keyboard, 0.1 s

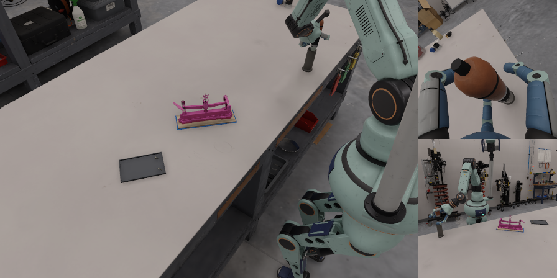R 458 678 1258, 54 53 66, 15 71 -69, 67, tips 0 -41 147, 36 21 147, -36 21 147. Base. Camera 836, 0 73 69, 100 1 0

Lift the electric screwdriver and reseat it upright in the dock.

-
